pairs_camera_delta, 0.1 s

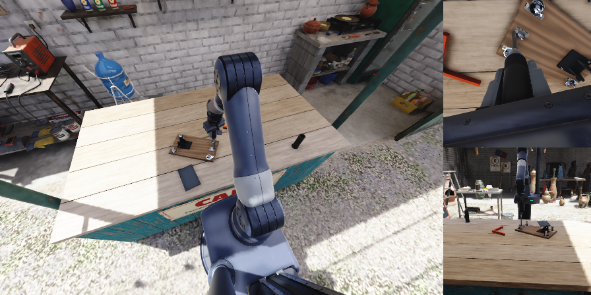R -49 -82 871, -9 46 88, -82 47 -33, 33. Base. Camera 1604, 0 -57 -82

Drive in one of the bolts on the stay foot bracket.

position x=+0 y=+1 z=+1 grip=-33
